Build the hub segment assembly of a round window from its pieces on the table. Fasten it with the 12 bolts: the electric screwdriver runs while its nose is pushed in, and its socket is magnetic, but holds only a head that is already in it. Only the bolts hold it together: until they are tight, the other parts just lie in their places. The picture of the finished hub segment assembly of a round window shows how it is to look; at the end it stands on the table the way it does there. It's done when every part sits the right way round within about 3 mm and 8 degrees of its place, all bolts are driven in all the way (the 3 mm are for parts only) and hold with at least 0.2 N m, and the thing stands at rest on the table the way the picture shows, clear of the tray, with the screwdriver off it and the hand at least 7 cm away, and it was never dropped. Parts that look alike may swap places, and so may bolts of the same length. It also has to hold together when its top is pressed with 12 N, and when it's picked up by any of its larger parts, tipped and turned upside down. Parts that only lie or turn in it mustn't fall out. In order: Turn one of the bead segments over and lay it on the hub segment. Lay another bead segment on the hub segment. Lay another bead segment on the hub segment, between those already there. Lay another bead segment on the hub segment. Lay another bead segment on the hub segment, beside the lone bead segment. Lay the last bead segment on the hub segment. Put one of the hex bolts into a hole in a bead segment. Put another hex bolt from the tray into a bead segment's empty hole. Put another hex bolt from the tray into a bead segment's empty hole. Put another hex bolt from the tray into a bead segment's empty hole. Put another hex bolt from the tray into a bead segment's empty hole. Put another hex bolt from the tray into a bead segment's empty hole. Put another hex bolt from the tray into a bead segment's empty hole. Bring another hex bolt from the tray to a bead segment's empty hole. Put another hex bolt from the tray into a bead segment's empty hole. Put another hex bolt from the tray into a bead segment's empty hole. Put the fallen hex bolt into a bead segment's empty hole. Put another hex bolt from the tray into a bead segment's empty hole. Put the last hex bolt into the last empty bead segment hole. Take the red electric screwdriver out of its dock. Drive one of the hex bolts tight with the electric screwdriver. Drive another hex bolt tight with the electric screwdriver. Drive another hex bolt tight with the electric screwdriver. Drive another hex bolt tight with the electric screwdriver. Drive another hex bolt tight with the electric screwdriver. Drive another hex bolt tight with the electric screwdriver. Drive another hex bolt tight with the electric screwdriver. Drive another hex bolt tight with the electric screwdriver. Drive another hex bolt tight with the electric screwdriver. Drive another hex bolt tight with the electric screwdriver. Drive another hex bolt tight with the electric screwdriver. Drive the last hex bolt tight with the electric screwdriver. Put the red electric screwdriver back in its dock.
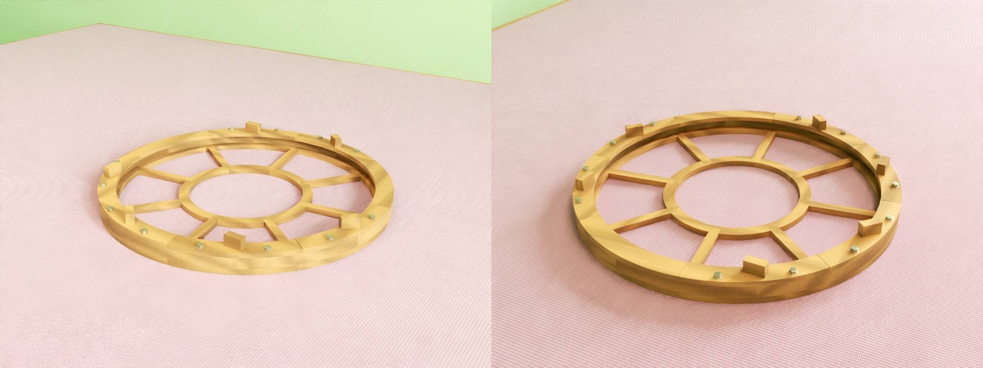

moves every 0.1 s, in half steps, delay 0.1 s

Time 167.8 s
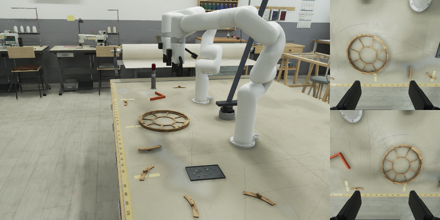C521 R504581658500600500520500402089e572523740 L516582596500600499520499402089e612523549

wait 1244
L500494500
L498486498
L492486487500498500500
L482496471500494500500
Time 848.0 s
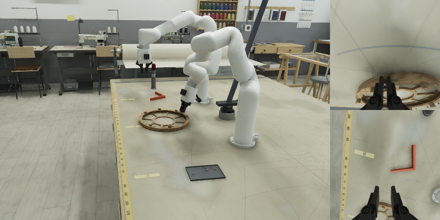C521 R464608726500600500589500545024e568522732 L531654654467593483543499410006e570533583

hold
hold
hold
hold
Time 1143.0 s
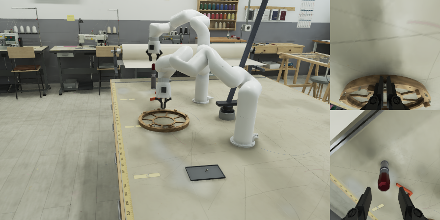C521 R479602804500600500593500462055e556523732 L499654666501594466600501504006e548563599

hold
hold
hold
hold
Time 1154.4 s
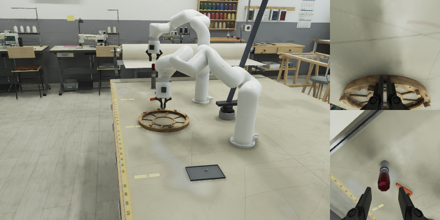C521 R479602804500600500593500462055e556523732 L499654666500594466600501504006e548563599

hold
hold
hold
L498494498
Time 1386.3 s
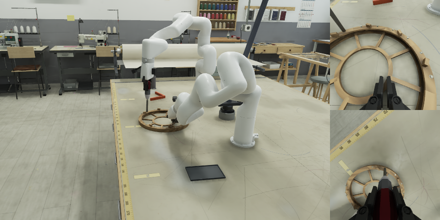C521 R474617651497600501538500592032e556523713 L516656618486570570598500520007e563557512

R500500500
R500492500
R500482500
R497468494
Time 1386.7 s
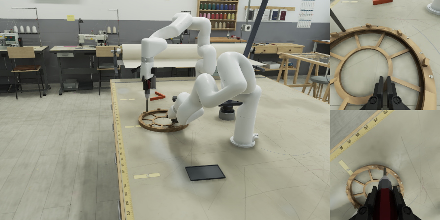C521 R474616651498600501538500592032e555523713 L516656618486570570598500520007e563557512

R487456478
R483464463
R480478455
R478490455e467512475
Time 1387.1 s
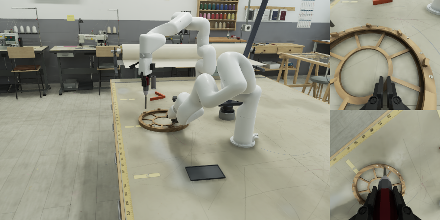C521 R471609645499600501538499592032e553524712 L516656618486570570598500520007e563557512

R481504463
R485508474
R490508485
R495506491
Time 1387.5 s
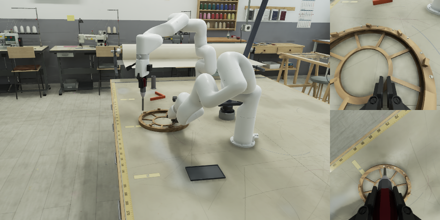C521 R468610638499600502538499592032e547526708 L516656618486570570598500520007e563557512

hold
R500500500
hold
hold
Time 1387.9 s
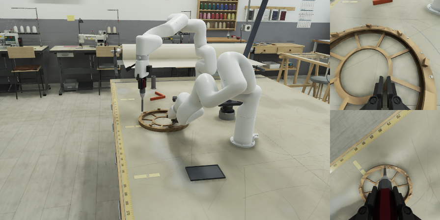C521 R467611638498600501538499592032e546527707 L516656618486570570598500520007e563557512

hold
hold
hold
hold
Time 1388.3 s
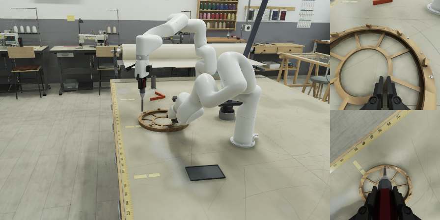C521 R467611638498600501538499592032e546527707 L516656618486570570598500520007e563557512

hold
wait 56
R500500502
R497506504
R496510503
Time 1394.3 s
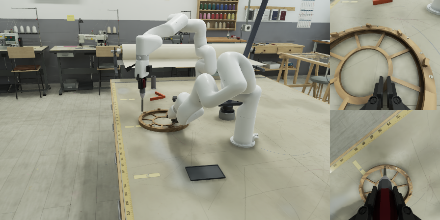C521 R467611638498600501538499592032e546527707 L516656618486570570598500520007e563557512

R496510503
R498510502
R498510502
R500512502
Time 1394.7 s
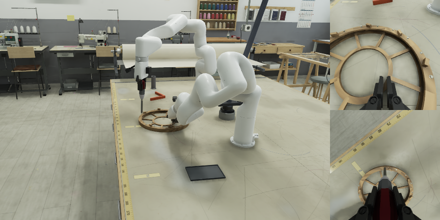C521 R467614639498600501538500592032e545527707 L516656618486570570598500520007e563557512

R500510500
R502510500
R502512502
R504512503
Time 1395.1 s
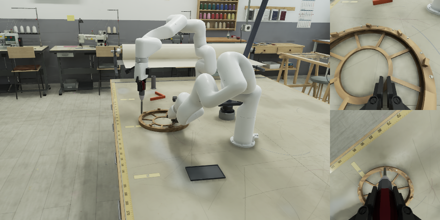C521 R466615639498600501538500592032e545527707 L516656618486570570598500520007e563557512

R503512504
R503512504
R503510504
hold
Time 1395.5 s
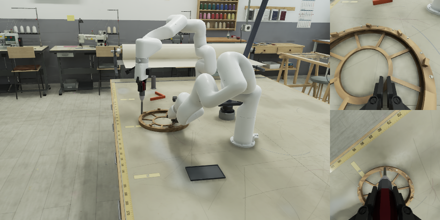C521 R467615639498600500538500592032e545527707 L516656618486570570598500520007e563557512

R503512504
hold
R503512504
R503512504
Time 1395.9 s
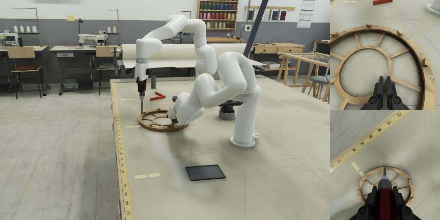C521 R467616639498600500538501592032e545527707 L516656618486570570598500520007e563557512

R503514504
hold
hold
R504514503
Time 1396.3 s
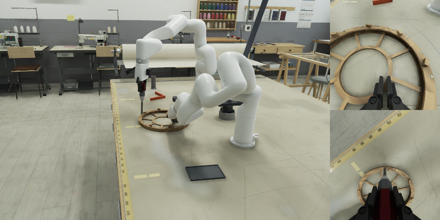C521 R467616639498600500538501592032e545527707 L516656618486570570598500520007e563557512

hold
hold
hold
R503514504
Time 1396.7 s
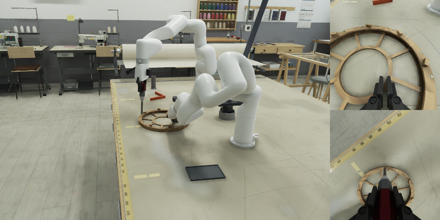C521 R467616639498600500538501592032e545527707 L516656618486570570598500520007e563557512

hold
R504514503
R504514503
hold
